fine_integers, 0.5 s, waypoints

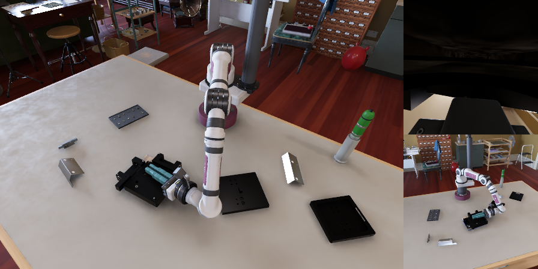R 408 9 47, -3 -99 -13, 100 -4 4, 6. Camera 693 424 652, -59 -43 -68, -60 80 1
40769,911,4678,13508,12591,-11415,605

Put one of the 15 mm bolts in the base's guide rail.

40734,883,4484,13544,12529,-11417,0
